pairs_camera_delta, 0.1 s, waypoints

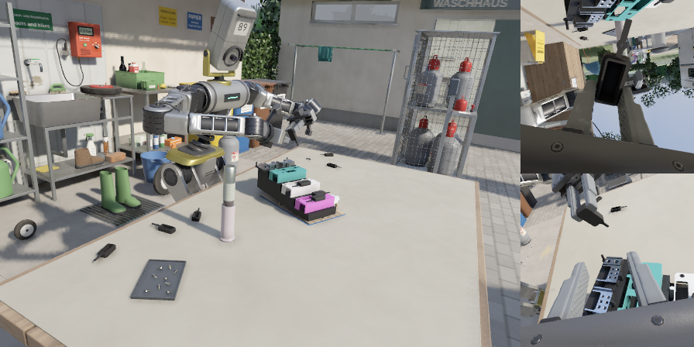R 72 -127 1274, 45 7 89, 84 30 -44, 43. L 125 -172 1413, -50 56 -66, 75 -10 -65, 25. Base. Camera 526, 7 -94 -32

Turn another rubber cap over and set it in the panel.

R: position x=-13 y=-21 z=+2 rotation rx=+8.5 ry=+2.9 rz=-8.3 | L: position x=-16 y=-14 z=-37 rotation rx=-2.9 ry=-7.2 rz=+11.1 grip=-10 | base forward=+0 left=+0 turn_left=+0.0
